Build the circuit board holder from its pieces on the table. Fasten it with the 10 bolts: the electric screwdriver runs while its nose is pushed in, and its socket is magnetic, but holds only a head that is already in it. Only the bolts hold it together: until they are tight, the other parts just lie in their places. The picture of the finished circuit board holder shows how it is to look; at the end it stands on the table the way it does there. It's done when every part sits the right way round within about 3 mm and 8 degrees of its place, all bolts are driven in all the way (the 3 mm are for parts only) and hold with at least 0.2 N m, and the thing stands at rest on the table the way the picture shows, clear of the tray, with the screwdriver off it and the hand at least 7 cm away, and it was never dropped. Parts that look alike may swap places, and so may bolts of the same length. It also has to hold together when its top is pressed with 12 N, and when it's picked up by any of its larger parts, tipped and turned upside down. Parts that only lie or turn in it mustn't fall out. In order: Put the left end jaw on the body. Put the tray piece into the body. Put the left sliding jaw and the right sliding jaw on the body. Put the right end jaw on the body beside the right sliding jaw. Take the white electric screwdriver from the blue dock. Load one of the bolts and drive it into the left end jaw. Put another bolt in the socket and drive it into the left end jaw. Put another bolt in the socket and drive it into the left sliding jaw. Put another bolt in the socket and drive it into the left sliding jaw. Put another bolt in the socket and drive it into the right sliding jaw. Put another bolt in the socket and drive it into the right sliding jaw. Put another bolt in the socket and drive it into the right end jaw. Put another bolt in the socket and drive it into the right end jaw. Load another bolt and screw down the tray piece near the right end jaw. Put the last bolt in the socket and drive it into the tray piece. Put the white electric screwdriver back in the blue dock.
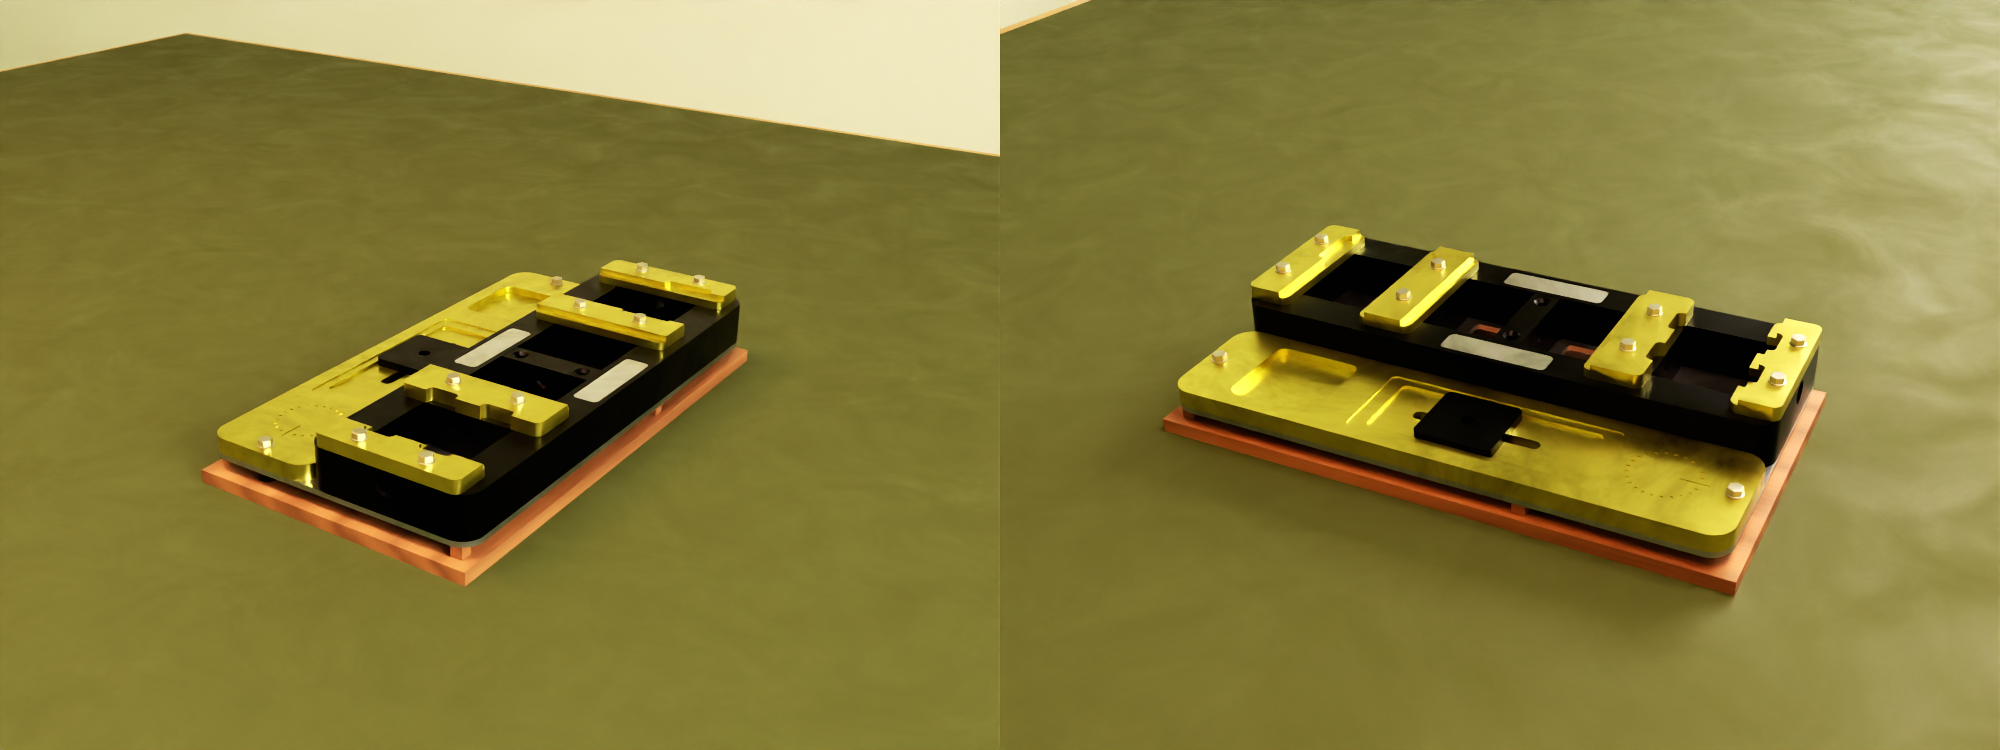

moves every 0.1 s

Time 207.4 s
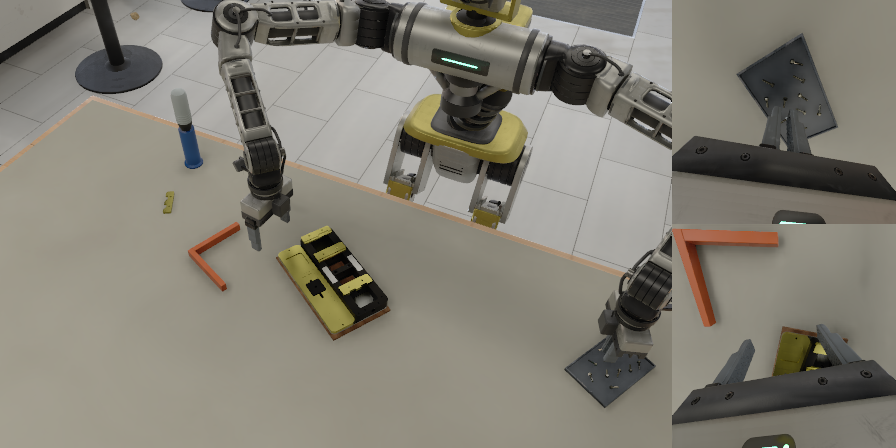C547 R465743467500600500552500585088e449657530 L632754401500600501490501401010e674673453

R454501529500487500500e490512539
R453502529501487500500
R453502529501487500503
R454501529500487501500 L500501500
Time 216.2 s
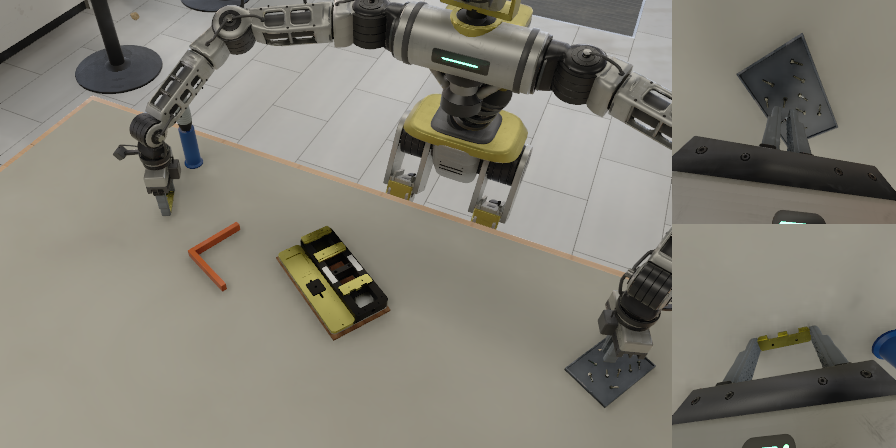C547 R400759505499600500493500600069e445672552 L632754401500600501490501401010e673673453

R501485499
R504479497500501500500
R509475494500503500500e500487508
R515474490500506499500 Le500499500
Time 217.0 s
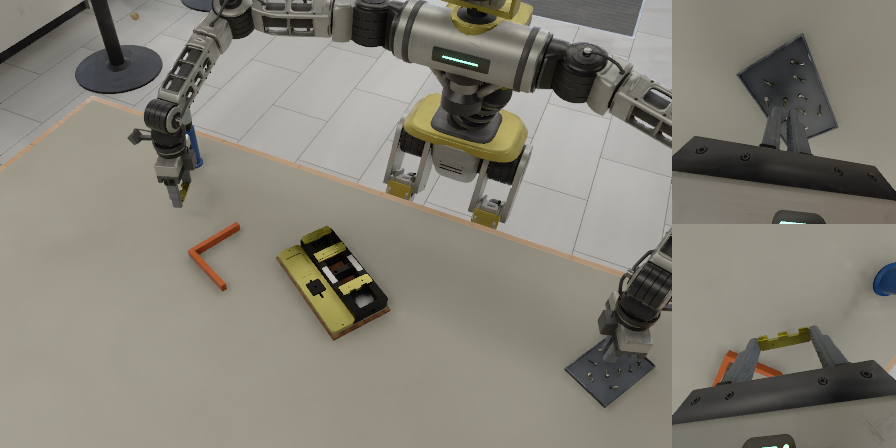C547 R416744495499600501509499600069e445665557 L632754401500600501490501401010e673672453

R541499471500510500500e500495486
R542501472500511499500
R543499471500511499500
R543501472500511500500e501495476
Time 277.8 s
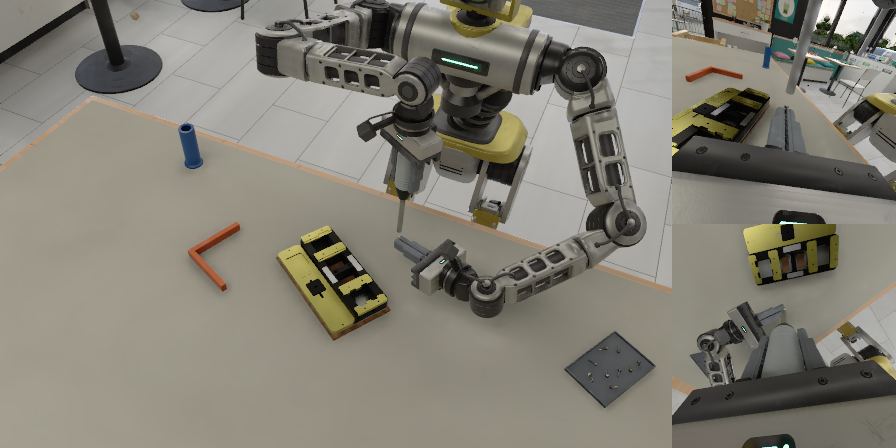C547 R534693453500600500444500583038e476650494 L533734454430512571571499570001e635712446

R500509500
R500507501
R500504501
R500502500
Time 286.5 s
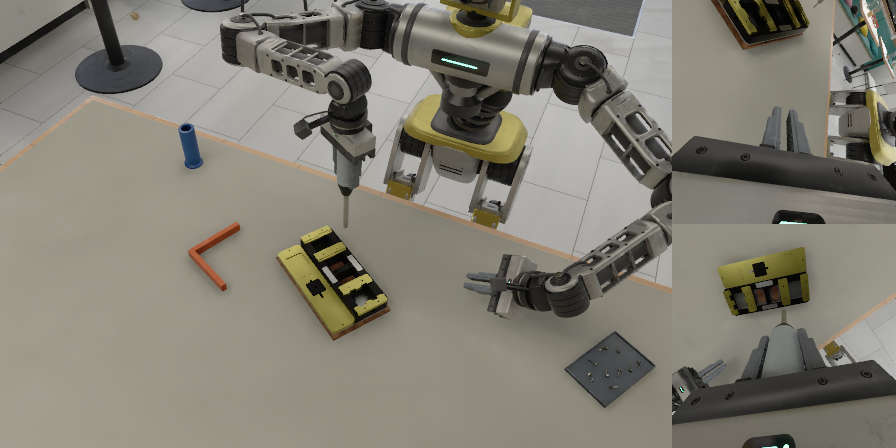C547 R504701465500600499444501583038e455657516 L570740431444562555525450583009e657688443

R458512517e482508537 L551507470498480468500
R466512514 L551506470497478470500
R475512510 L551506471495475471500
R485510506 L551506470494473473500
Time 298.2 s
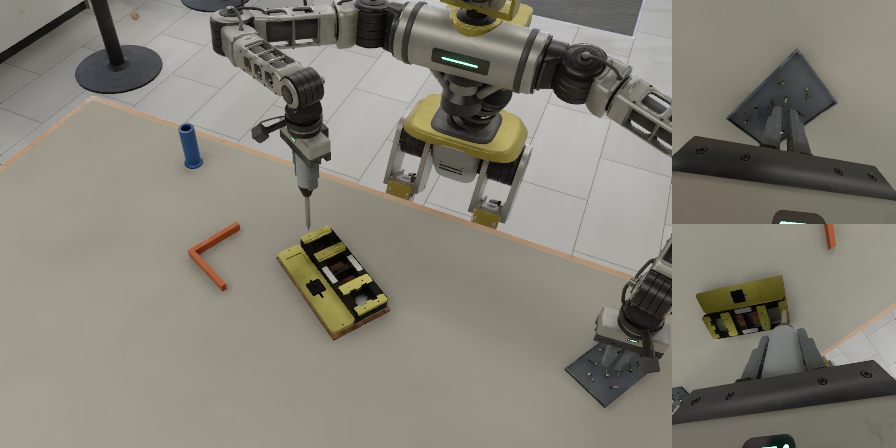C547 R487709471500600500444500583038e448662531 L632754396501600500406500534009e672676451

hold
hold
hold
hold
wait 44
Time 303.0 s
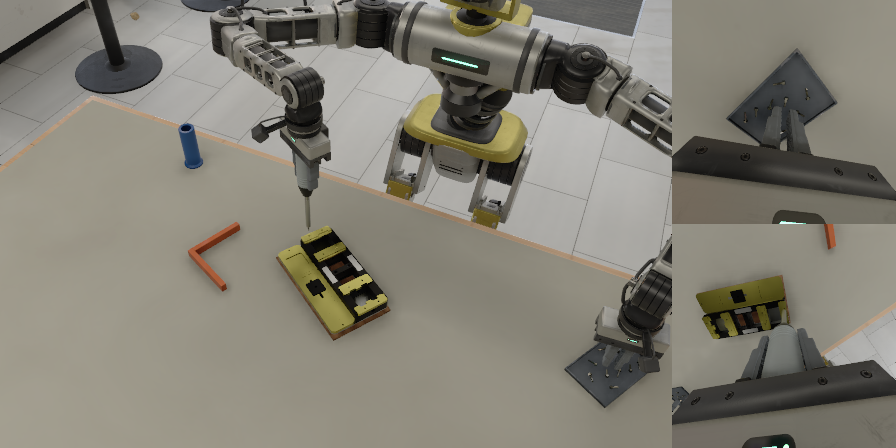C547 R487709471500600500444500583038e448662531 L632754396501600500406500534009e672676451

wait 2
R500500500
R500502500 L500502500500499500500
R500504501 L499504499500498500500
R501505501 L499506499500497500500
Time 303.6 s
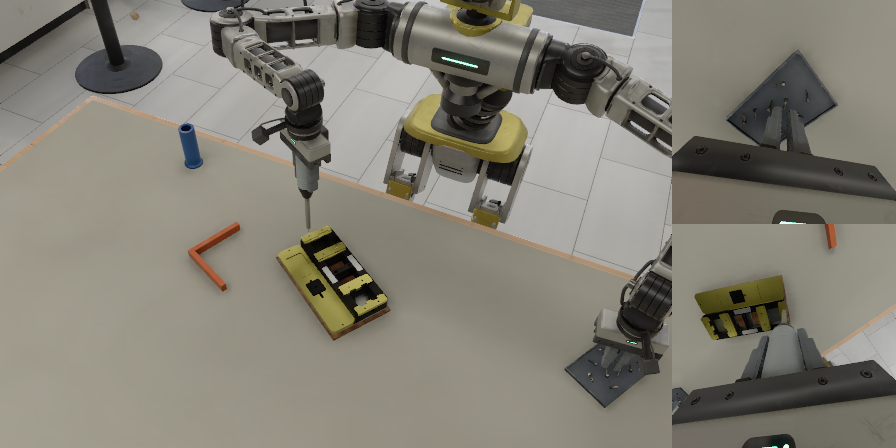C547 R487710471500600500444500583038e448662531 L632755396501600500405500532009e671676451

R501505501 L500507499500497500500
R500504501 L500508499500498500500
R500504500 L499507499
R500503500 L500506500
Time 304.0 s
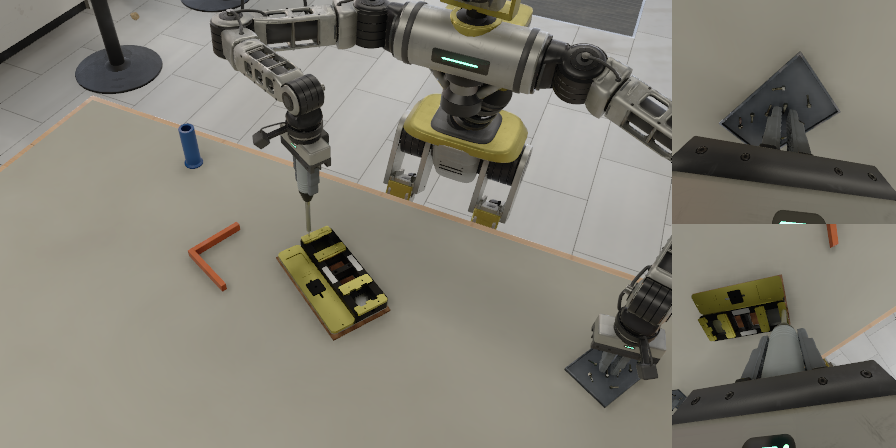C547 R487713471500600500444500583038e448663532 L631758396501600501405500530009e670678450

R500502500 L500505500
R500501500 L500504500
R500501500 L500503500
R500501500 L500502500
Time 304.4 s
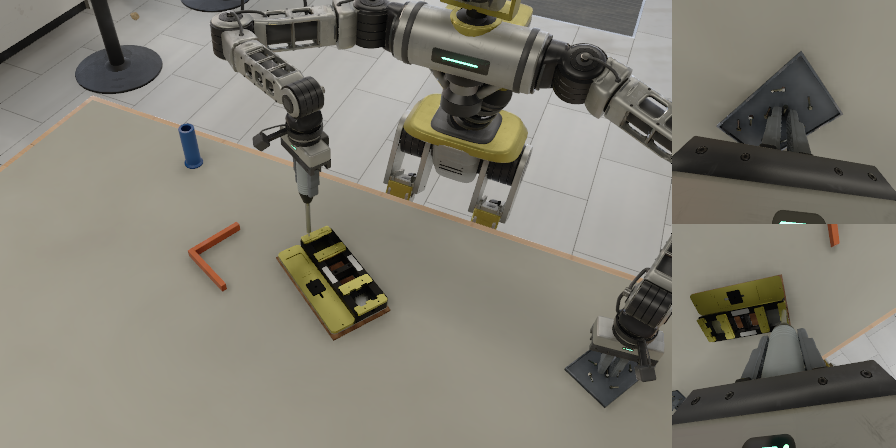C547 R487714471500600500444500583038e448664532 L631759396501600500405500530009e670678450

hold
L500502500
L500502500500499500491
hold
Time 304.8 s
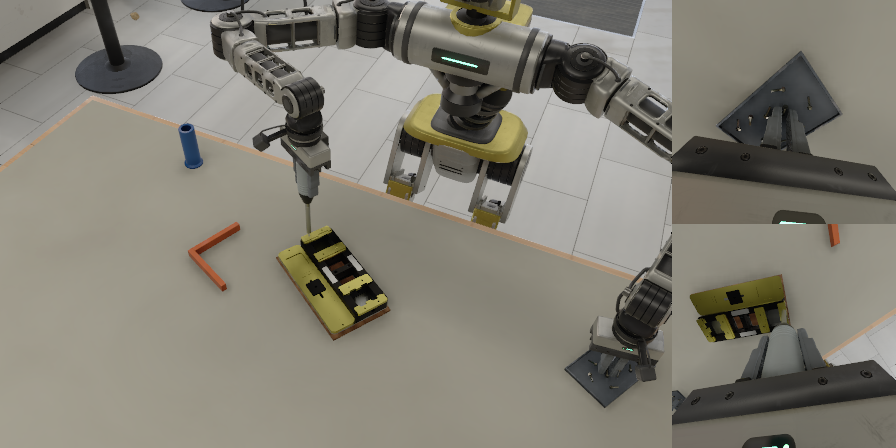C547 R487714471500600500444500583038e447664532 L631759396500600500404500529001e670678450

L501502500500500500500
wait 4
R501499500
hold
hold
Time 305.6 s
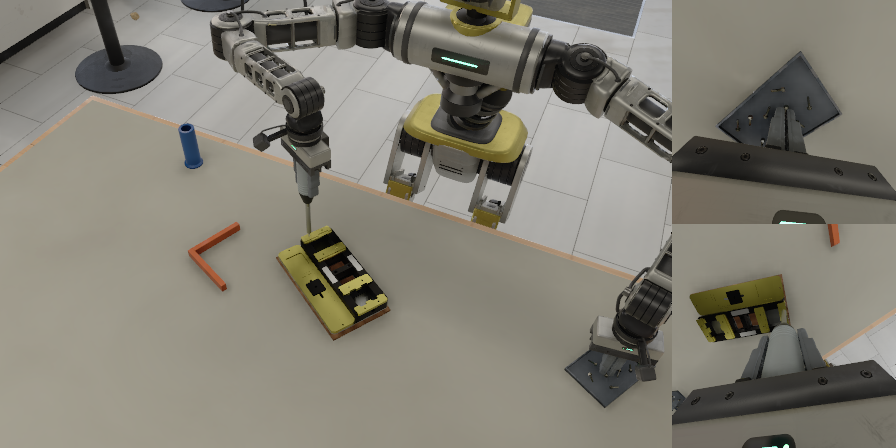C547 R487714471500600500444500583038e448664532 L631759396500600500404500529001e670678450

hold
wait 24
R500501500
R500504500
R500505500
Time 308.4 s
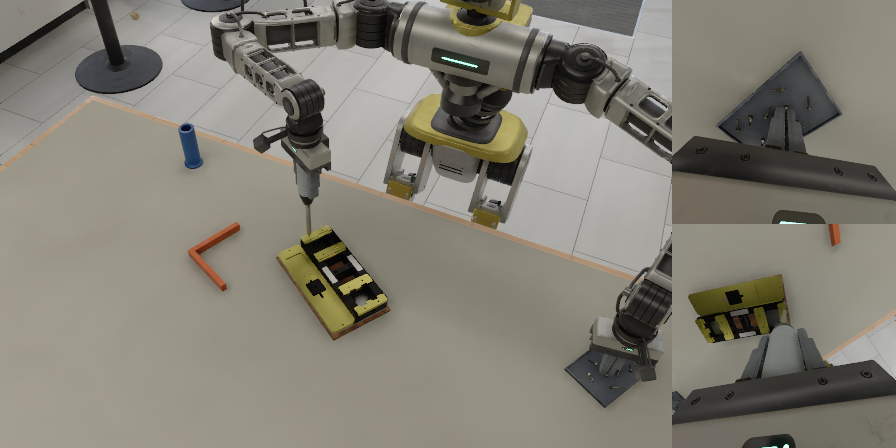C547 R487715471500600500444500583038e447665532 L631759396500600500404500529001e670678450

R500505500
R500507500
R500507500
R500505500
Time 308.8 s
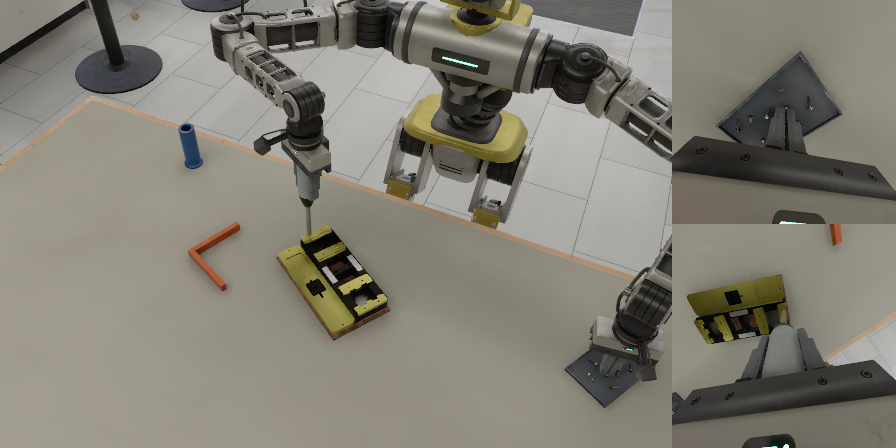C547 R487717471500600499444500583038e447665532 L631759396500600500404500529001e670678450

hold
hold
hold
Re500510500
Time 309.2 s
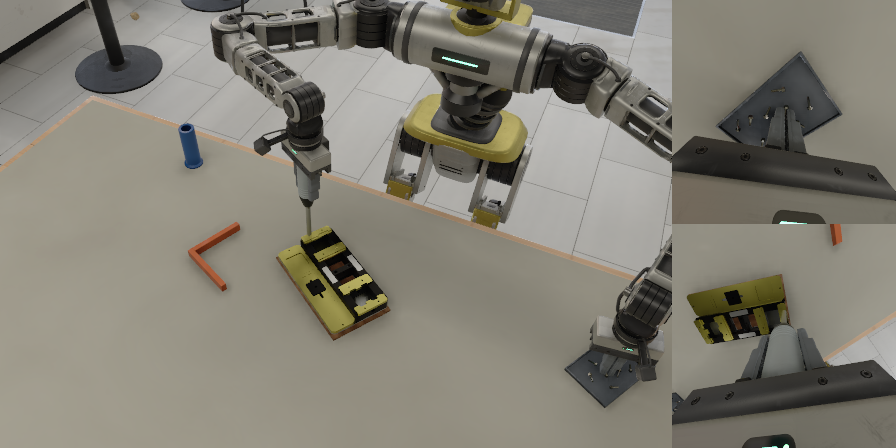C547 R487717471500600499444500583038e447665532 L631759396500600500404500529001e670678450

R500505500 Le500498499
R500506500
hold
hold
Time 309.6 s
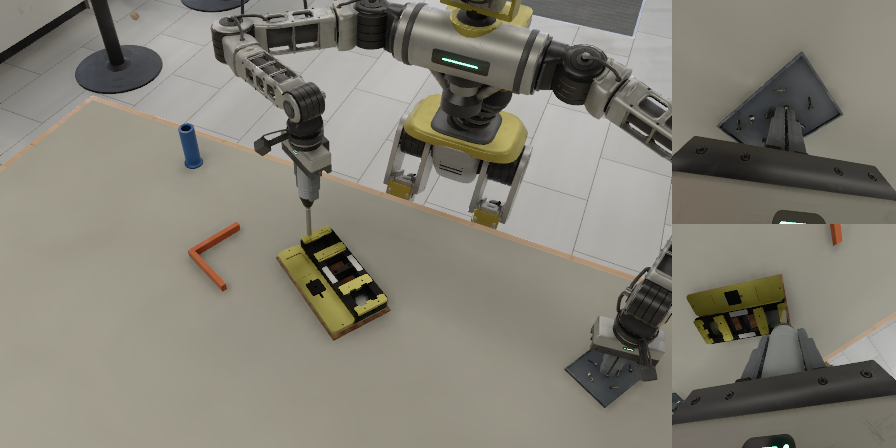C547 R487717471500600499444500583038e447667532 L632759396500600500404500529001e670678450

hold
R500506500
hold
hold
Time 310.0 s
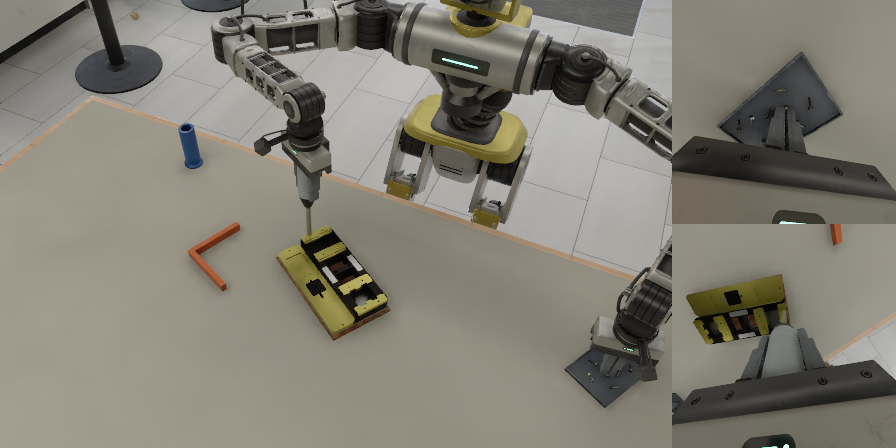C547 R487717471499600500444500583038e448667532 L632759396500600500404500529001e670678450

hold
R500506500
hold
hold
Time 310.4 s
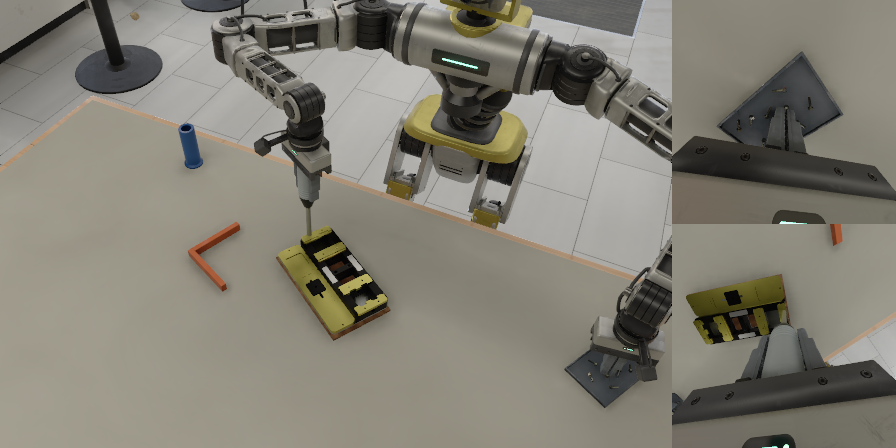C547 R487717471499600500444500583038e448667532 L632759396500600500404500529001e670678450

R500506500
hold
hold
R500506500
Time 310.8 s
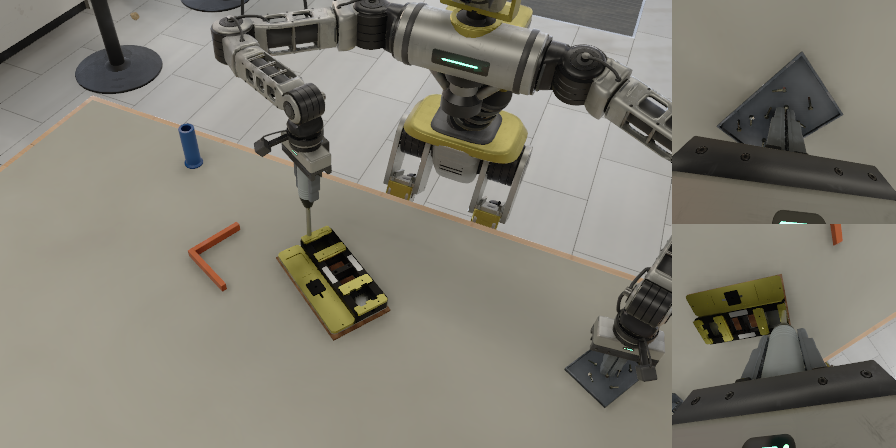C547 R487717471499600500444500583038e447667532 L632759396500600500404500529001e670678450

hold
hold
R500506500
L500501501
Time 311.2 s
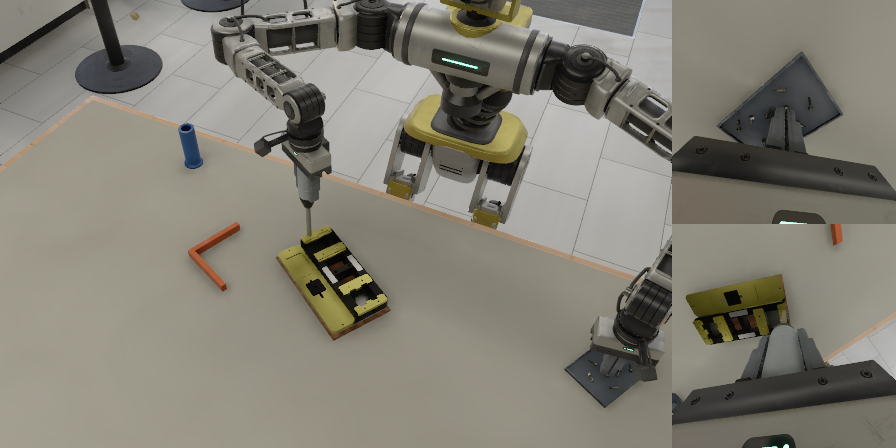C547 R487717471499600500444500583038e448667532 L632759396500600500404500529001e670678450

L500498501
R500506500 L499495501
L497489501500501500500
L493486503501504501500
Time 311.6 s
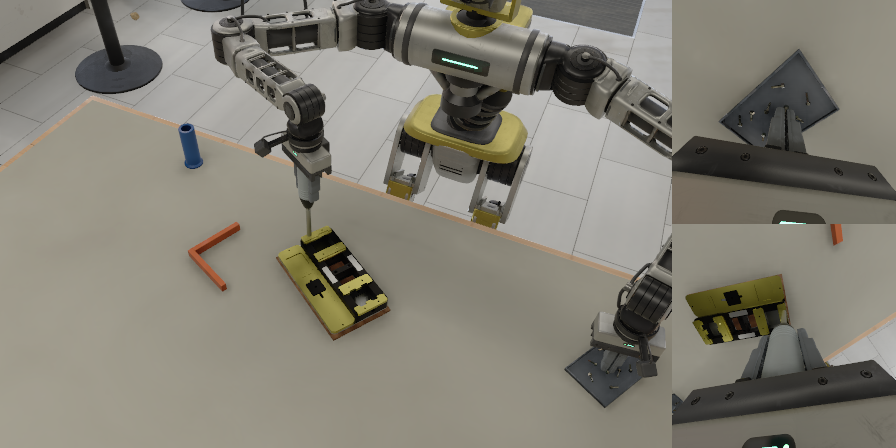C547 R487717471499600500444500583038e448667531 L631756396500600500405500531001e671677450

L486486507502509502500
R500506501 L476488514503515503500
L466491520504520506500
R499506500 L458493524506524510500
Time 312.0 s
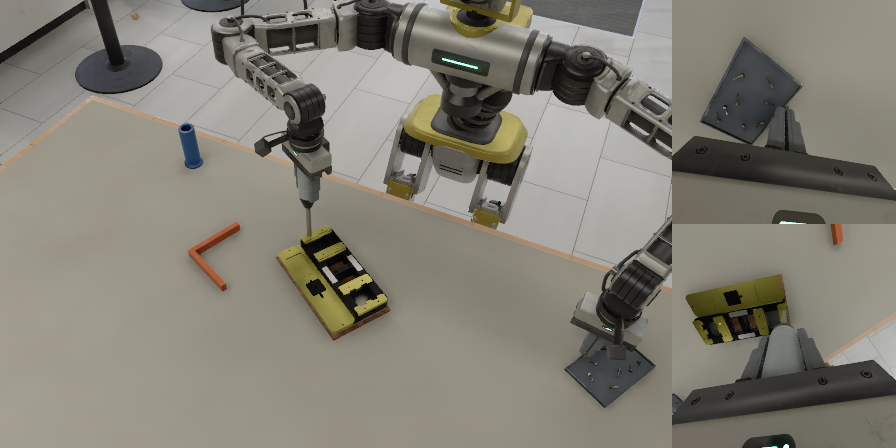C547 R487718471499600499444500583038e447667532 L619751403493600506416491553001e670676450

L454493527509527514500
R500506500 L453493529510528518500
L452493529510527521500
L452492529509526522500
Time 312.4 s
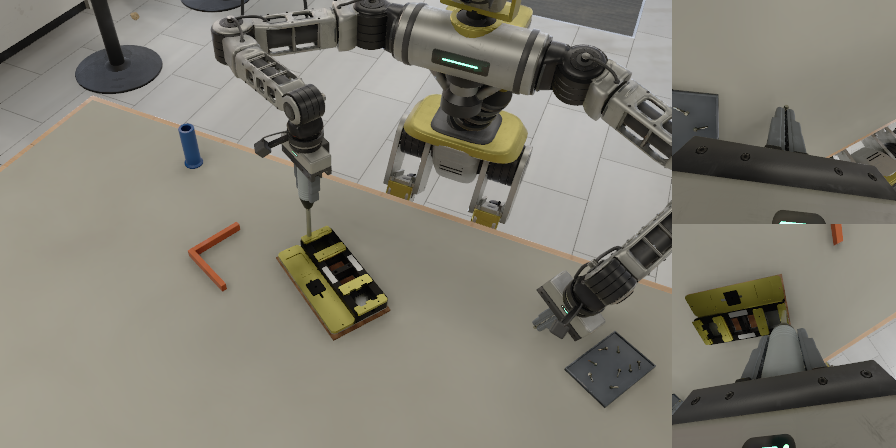C547 R487718471499600500444500583038e448667531 L598748415473592526451463579001e666679447

L452491529507525524500e487508492
L453491530506524525500
R500506501 L453491529504523527500
L453491529503522528500
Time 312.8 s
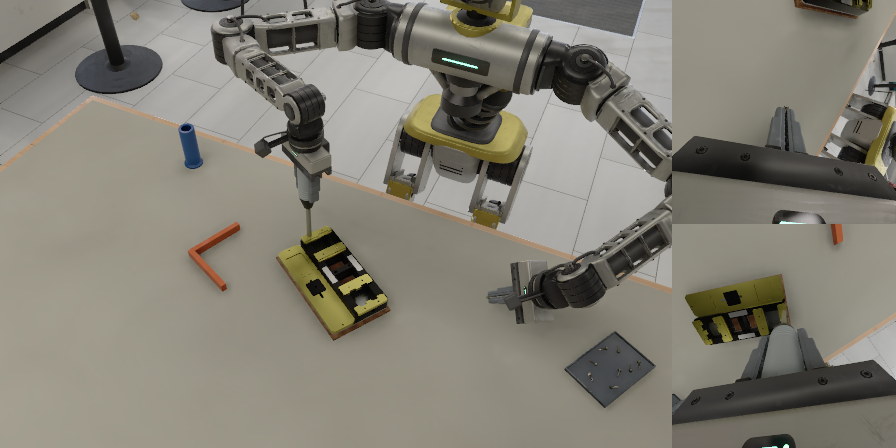C547 R487718471499600499444500583038e447667532 L577744428453575547500447585001e660684444

L453490529502520530500
L453490529501518531500
R499506500 L454490528499516532500
L454490527498514532500
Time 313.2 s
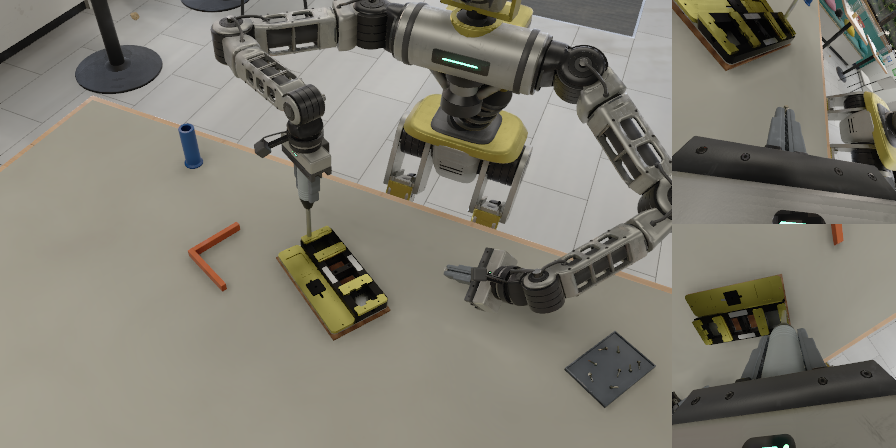C547 R487718471500600500443500583038e447667532 L556739441438549562546459579001e652694442

L455489527498512533500
L457489525498510533500
L462490522498508529500e474526506
L469492518498505524500
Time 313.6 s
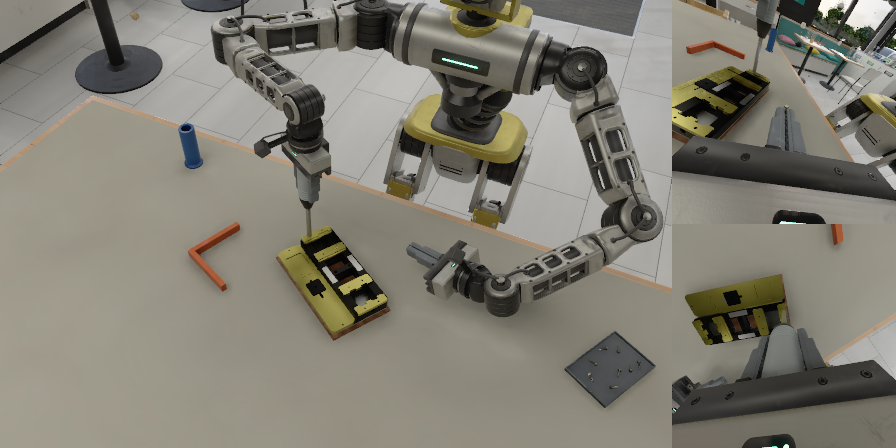C547 R487718471500600500444500583038e447667532 L538734451431520570569489571001e640707444

L479495512498503517500
L488498508499502510500
L495499503
hold
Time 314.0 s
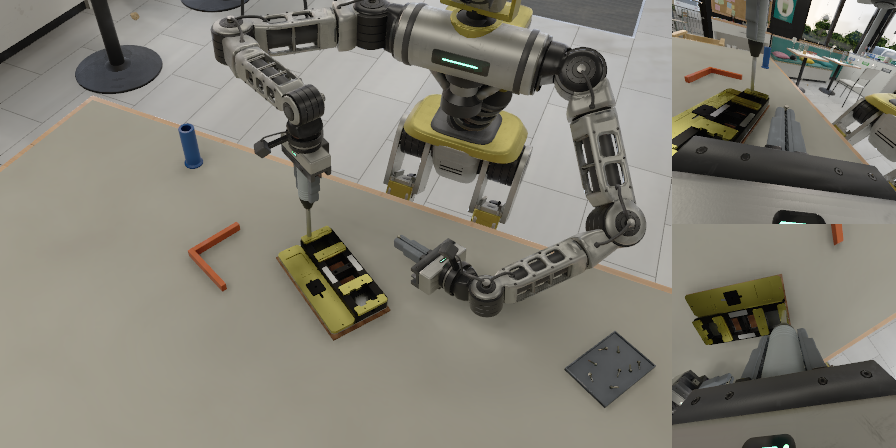C547 R487718471500600500444500583038e447667532 L533733454431512571572500570001e634712446

hold
hold
hold
hold
hold
hold
hold
hold
hold
hold
L499500500
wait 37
R500505501
R500503501
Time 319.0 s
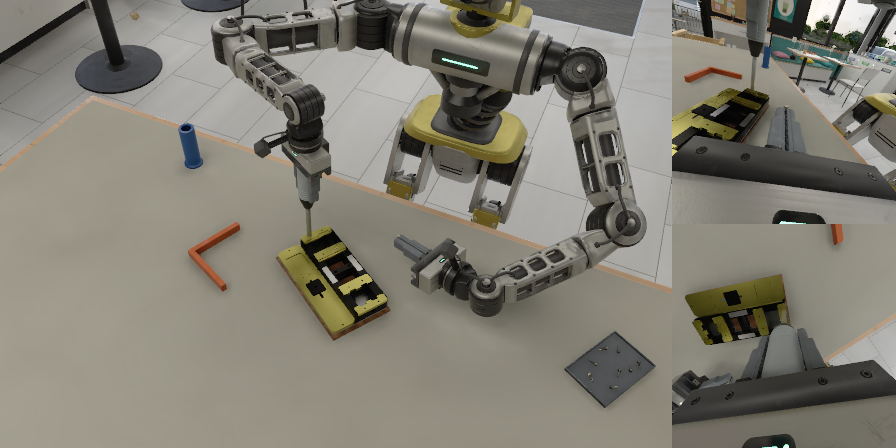C547 R487718471500600500444500583038e447667532 L533733454431512571572499570001e635712446

R500499500
R500494500
R502487500
R506476498
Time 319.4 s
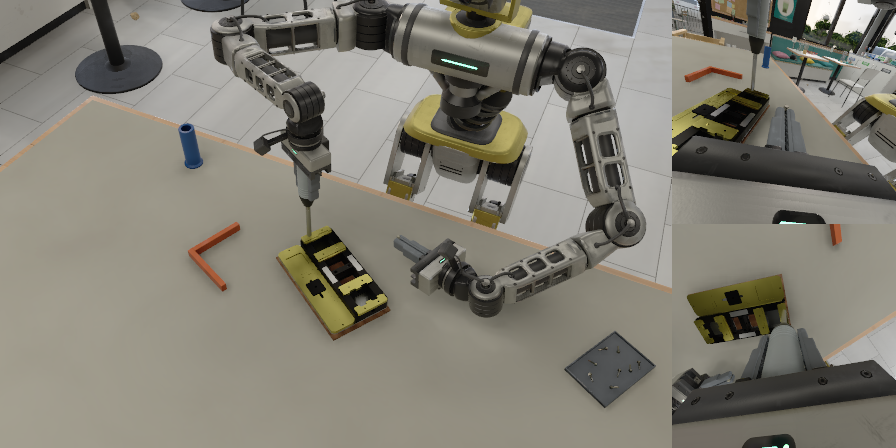C547 R487715471500600500444500583038e448666531 L533733454431512571572499570001e635712446

R512468495
R517463493
R523461491
R530463488
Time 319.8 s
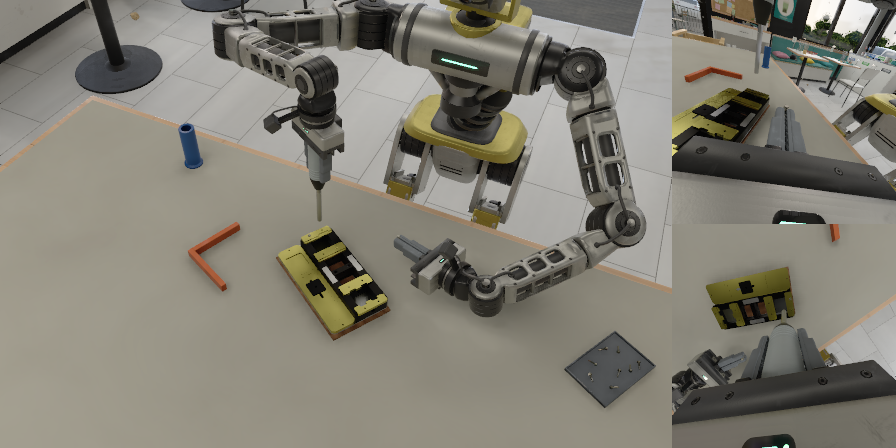C547 R495700469500600500444500583038e451660524 L533733454431512571572499570001e635712446

R535470485e518474470
R539478484
R544487483
R549494481e529488464
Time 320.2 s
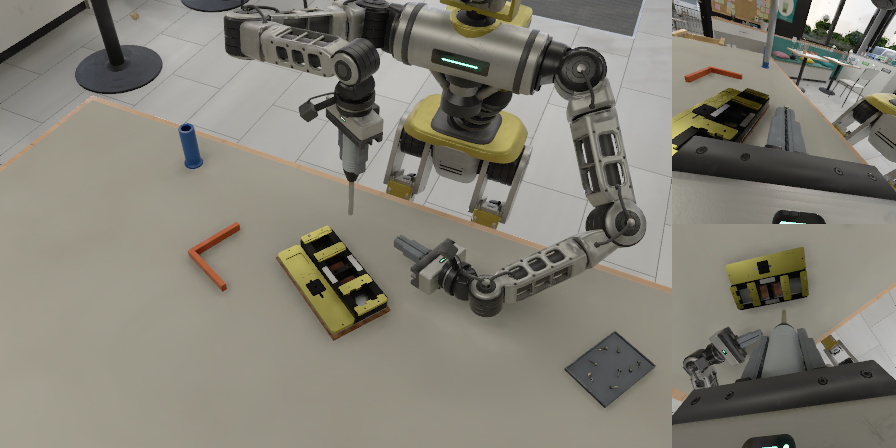C547 R512690462499600500444500583038e460651509 L533733454431512571572499570001e634712446

R548498481
R542499483
R532499487
R522499491
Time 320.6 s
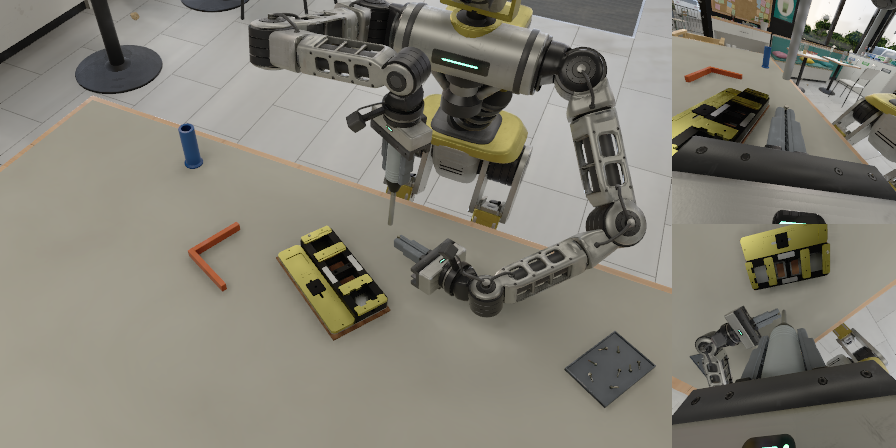C547 R531690455499600500444500583038e473648497 L533733454431512571572499570001e634712446

R512499495
R505499499
R501499500
hold
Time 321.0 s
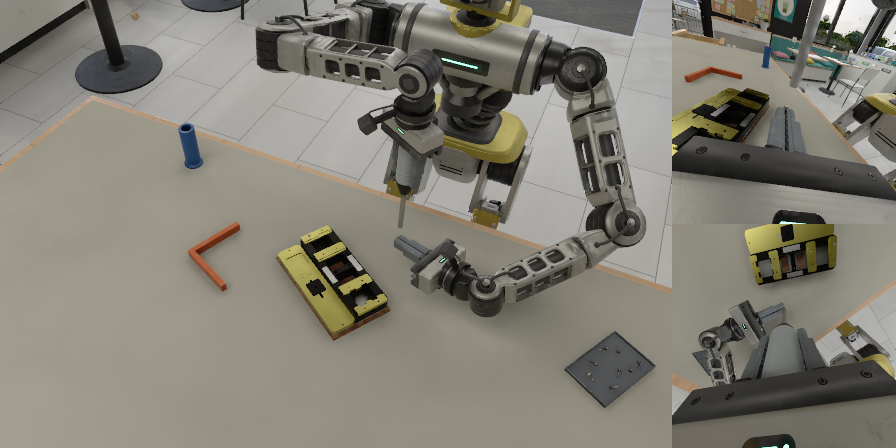C547 R534690454500600500444500583038e476647495 L533733454431512571572499570001e634712446

hold
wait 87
R500501500
R500503500
R499506500
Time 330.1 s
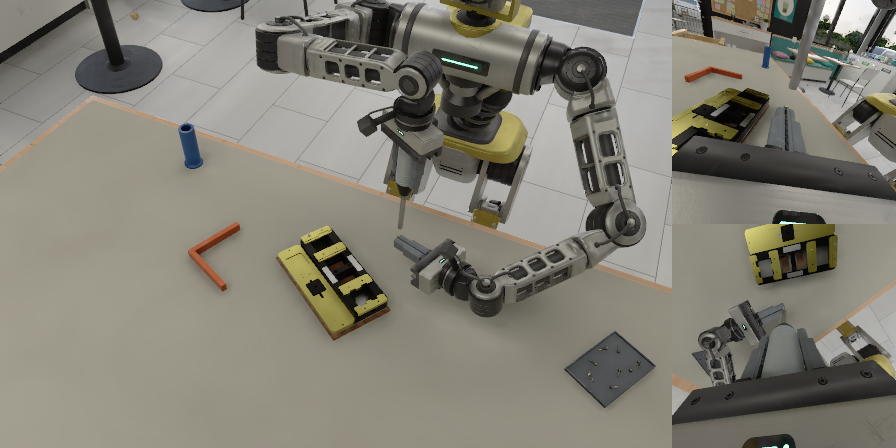C547 R534690453500600500444500583038e476648495 L533733454431512571572499570001e634712446

R499509501
R499510501
R500509500
R500507500
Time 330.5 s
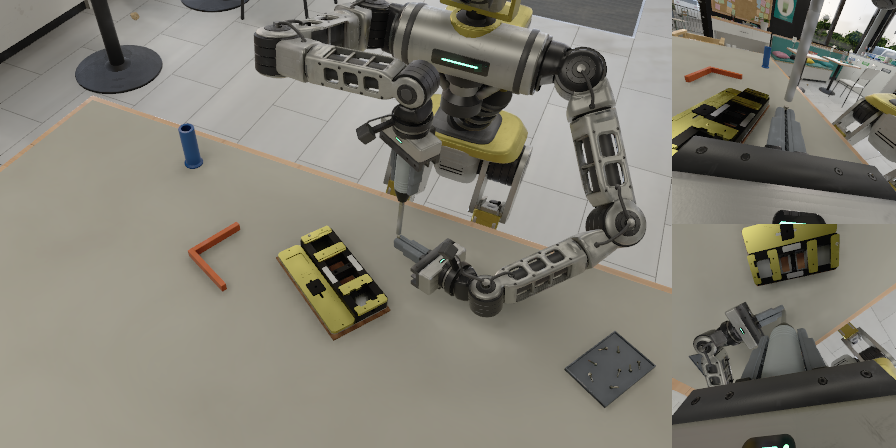C547 R534695454500600500444500583038e475650495 L533733454431512571572499570001e634712446

R500505500
R500503500
R500503500
R500503500
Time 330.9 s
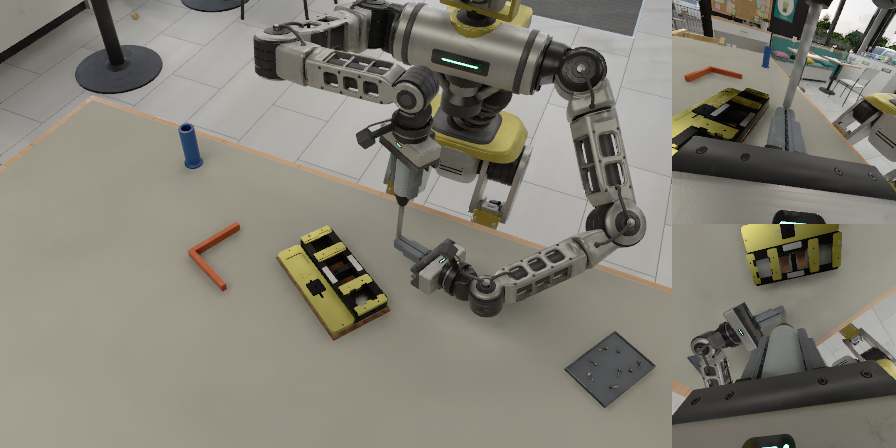C547 R534697454500600500444500583038e475651494 L533734454431513571572499570001e634712446

R500503500
R500504500 L500498500500500501500
R500505500
L500497500
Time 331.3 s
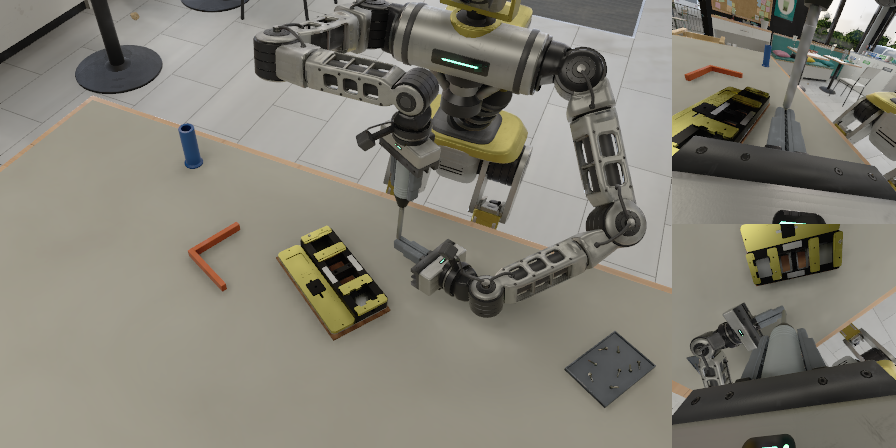C547 R534698454500600500444500583038e474652494 L533734454431513571572499570002e635712446

R500504501
R500504501
hold
R500502500
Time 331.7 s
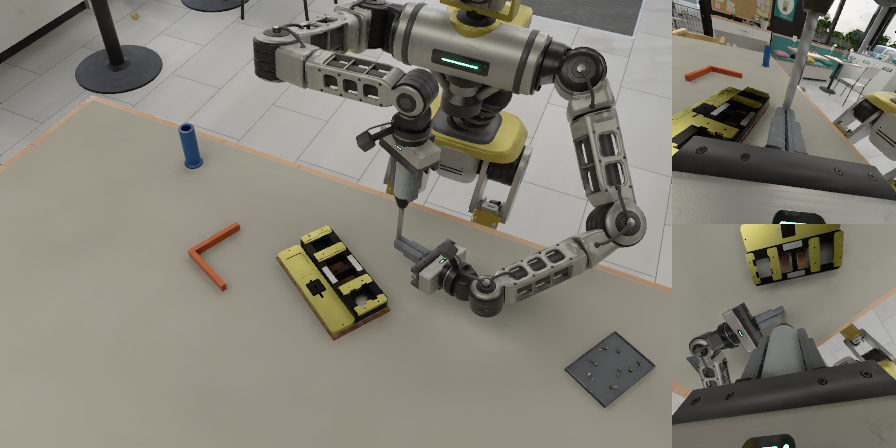C547 R534698454500600499444501583038e474652494 L533734454431513571572500570001e635712446

hold
R500501500
R500500500
R500500500
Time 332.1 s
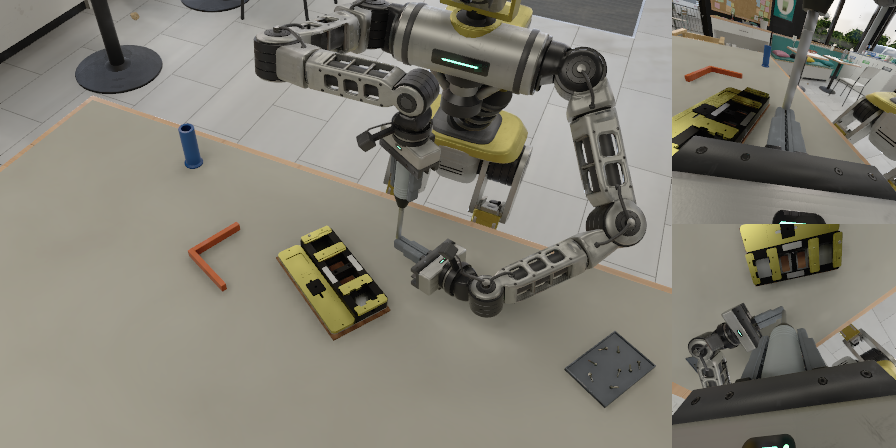C547 R534698454500600500444500583038e475652494 L533734454431513571572500570001e634712446

R500500500
hold
hold
hold
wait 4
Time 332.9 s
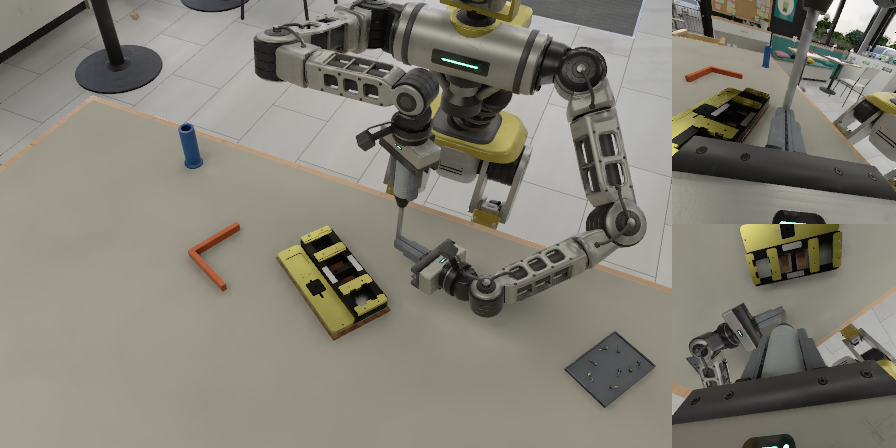C547 R534698454500600500444500583038e475652494 L533734454431513571572500570001e635712446

hold
hold
hold
hold
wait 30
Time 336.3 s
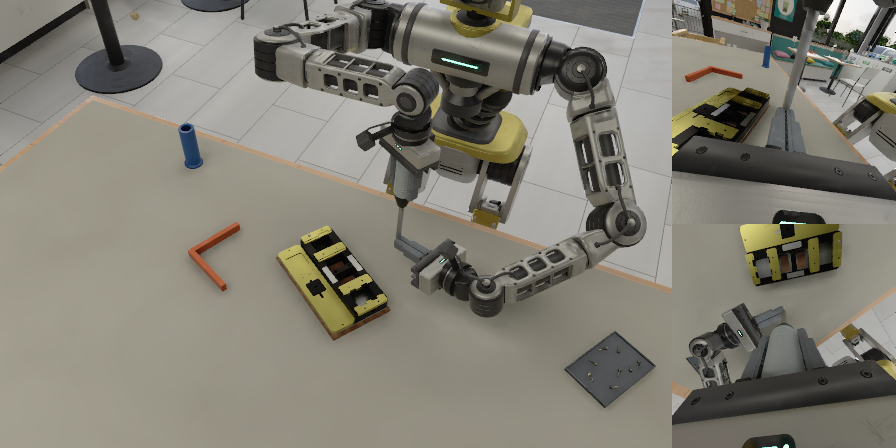C547 R534698454500600500444500583038e475652494 L533734454431513571572500570001e635712446

hold
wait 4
L500499500500500500514
L500499500500500500509
hold
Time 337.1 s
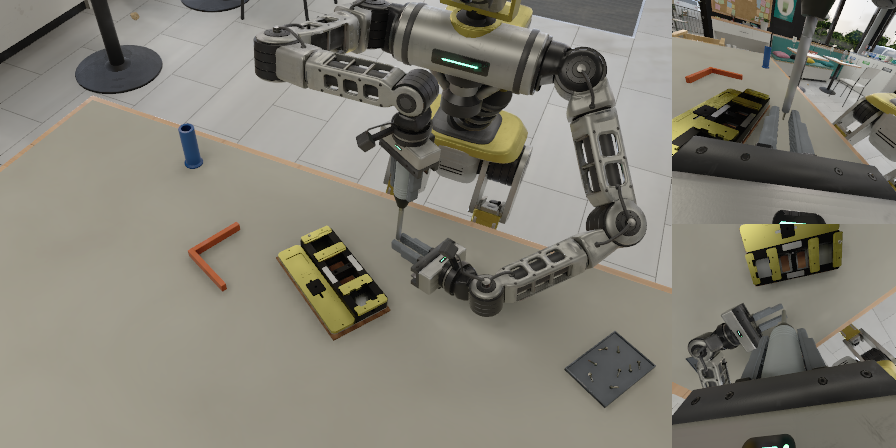C547 R534699454500600500444500583038e474652494 L533733454431513571572500570011e635712446

hold
hold
R500497500 L501501499
R500496500 L503501498
R500493501 L505501495
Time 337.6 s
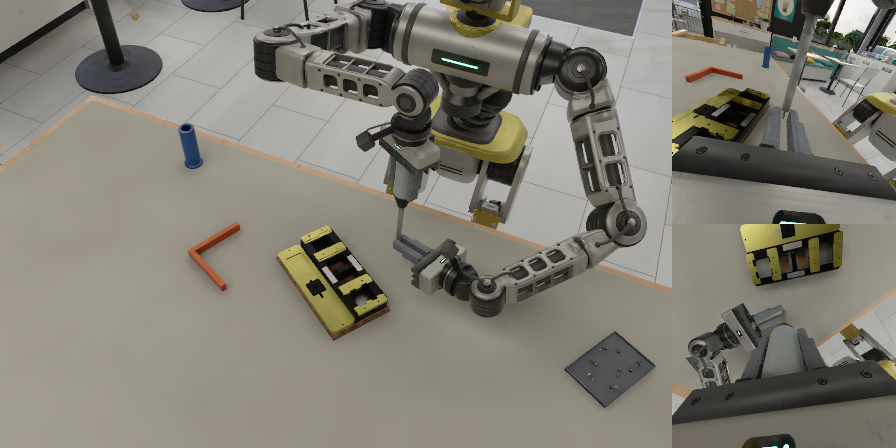C547 R533698454500600500444500583038e474652494 L534733453431513571572500570010e635712446

R500491501 L508501493
R497491502 L514501490501499496500
R492492504 L520502488501498490500
R484497509 L529504486501497483500
